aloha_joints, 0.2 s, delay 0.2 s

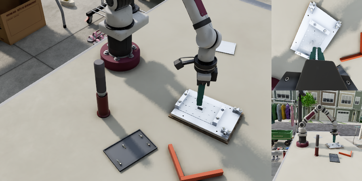R joints 10 38 100 -12 45 -53, 427 -77 82, 6 -1 -100, 51 -86 4, 6. Camera 716 -785 821, -45 57 -69, 77 63 1
[0.176, 0.656, 1.739, -0.214, 0.793, -0.919, 0.07]

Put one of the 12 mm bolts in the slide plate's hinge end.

[0.207, 0.635, 1.915, 0.574, 0.391, -1.457, 0.00]
